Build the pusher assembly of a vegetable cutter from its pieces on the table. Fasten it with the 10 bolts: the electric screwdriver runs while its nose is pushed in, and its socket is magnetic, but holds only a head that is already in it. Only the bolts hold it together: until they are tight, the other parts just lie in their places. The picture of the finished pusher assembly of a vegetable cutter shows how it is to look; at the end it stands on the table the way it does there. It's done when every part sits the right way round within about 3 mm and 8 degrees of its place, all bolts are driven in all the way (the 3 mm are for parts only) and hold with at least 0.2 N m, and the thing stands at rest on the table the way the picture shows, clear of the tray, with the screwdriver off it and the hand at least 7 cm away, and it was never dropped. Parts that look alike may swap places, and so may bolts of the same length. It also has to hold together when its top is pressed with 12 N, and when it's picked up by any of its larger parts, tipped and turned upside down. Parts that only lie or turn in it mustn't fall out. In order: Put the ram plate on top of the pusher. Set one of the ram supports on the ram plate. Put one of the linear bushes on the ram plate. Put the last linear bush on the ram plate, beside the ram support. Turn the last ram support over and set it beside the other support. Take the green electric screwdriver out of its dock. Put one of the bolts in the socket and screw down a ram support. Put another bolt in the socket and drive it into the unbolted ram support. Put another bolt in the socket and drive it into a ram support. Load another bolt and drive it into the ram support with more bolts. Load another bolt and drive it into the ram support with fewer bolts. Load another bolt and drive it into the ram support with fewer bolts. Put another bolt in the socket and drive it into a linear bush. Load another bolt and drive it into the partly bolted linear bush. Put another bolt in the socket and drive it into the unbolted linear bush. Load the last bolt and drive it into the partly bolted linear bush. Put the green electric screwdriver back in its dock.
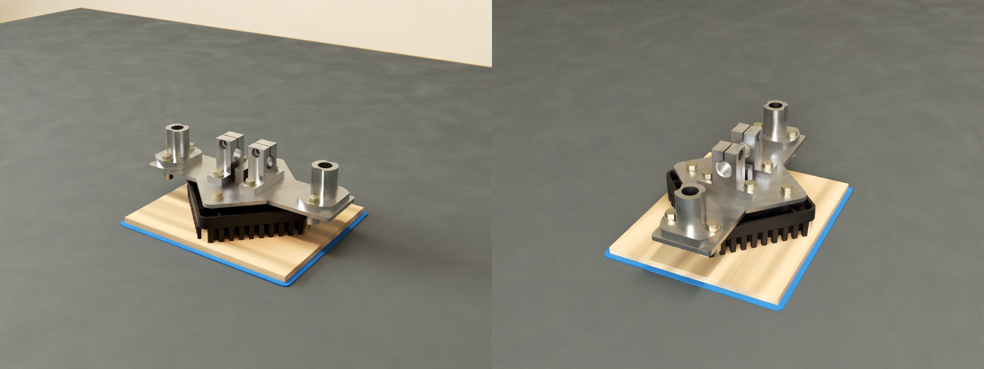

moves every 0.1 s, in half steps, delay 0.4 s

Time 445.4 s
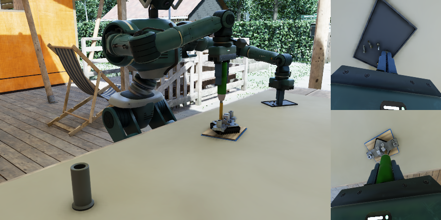C515 R549548516501600499433500426031e484514483 L640593614500600500557500418003e597529674

hold
hold
hold
hold
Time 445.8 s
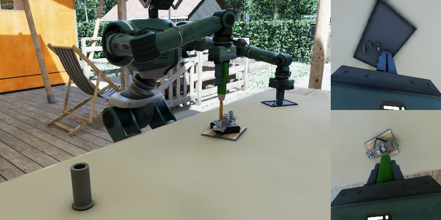C515 R549548516501600499433500426031e484514483 L640593614500600500557500418003e597529674

hold
hold
hold
hold
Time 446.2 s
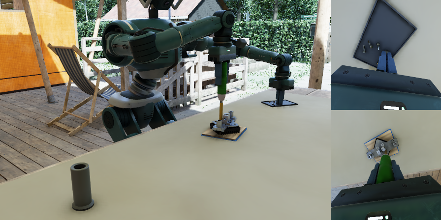C515 R549548516501600499433500426031e484514483 L640593614500600500557500418003e597529674

hold
hold
hold
hold
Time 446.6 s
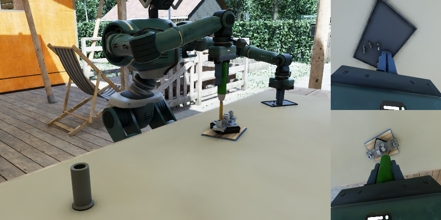C515 R549548516501600499433500426031e484514483 L640593614500600500557500418003e597529674

hold
hold
hold
hold
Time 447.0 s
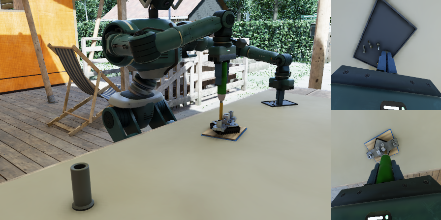C515 R549548516501600499433500426031e484514483 L640593614500600500557500418003e597529674

hold
hold
hold
hold
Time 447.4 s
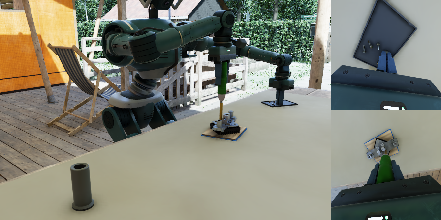C515 R549548516501600499433500426031e484514483 L640593614500600500557500418003e597529674

hold
hold
hold
hold
